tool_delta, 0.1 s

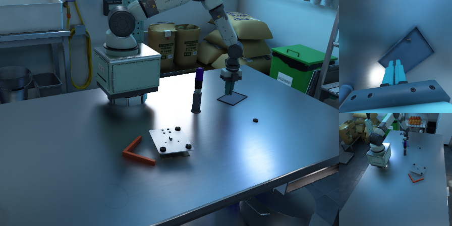R 338 706 1613, -1 100 3, 95 0 31, 6. Camera 749, 3 46 89, 100 -6 0

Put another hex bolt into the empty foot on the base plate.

R461474494500508513494
